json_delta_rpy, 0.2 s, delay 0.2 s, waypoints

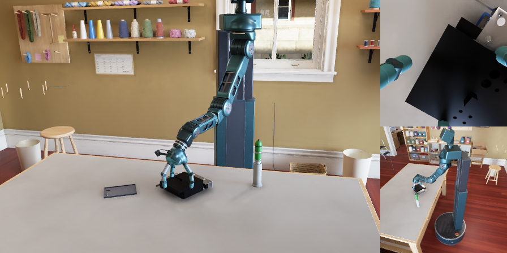R 504 -391 828, 9 -12 -99, -60 79 -15, 123, tips 0 -54 155, 67 39 152, -67 39 152. Base. Camera 1947 -423 1548, -95 7 -30, 8 100 -3

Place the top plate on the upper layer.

{"arm": {"position": {"x": -0.4, "y": 0.2, "z": -2.0}, "rotation": {"roll": -0.3, "pitch": -0.5, "yaw": 0.3}, "grip": 0.81, "thumb": {"thumb_x": 0.0, "thumb_y": -16.9, "thumb_z": -2.0}, "index": {"index_x": -7.4, "index_y": -4.5, "index_z": 0.0}, "middle": {"middle_x": 7.4, "middle_y": -4.4, "middle_z": 0.0}}, "base": {"forward": -0.2, "left": 0.0, "turn_left": 0.0}}
